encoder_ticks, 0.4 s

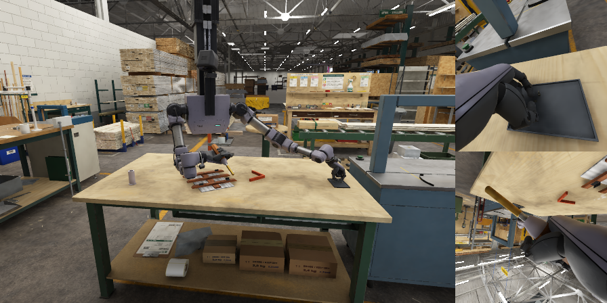R joints 28 -4 77 -90 95 -47, 520 25 1058, 19 80 56, -45 58 -68, 0, tips 35 62 104, 21 37 69, 5 36 69, -11 31 65, -25 29 62. L joints 21 48 49 15 -64 79, 417 785 771, 16 -7 -98, 11 -99 9, 1, tips 16 -35 109, 22 -58 110, 5 -43 74, -11 -40 66, -27 -38 59. Torso joints 388. Base. Camera 1719 -316 1384, -93 25 -26, 26 97 0
2361,1998,2921,1022,3127,1510,0,35,62,104,21,37,69,5,36,69,-11,31,65,-25,29,62,2288,2591,2606,2218,1315,2949,1,16,-35,109,22,-58,110,5,-43,74,-11,-40,66,-27,-38,59,388,0,0,2048

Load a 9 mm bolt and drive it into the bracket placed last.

2364,1999,2921,1019,3128,1514,0,34,65,102,22,47,56,5,46,58,-12,42,52,-27,39,44,2302,2579,2575,2204,1335,2945,1,16,-35,109,21,-58,109,5,-43,74,-11,-40,66,-27,-38,59,388,0,0,2048
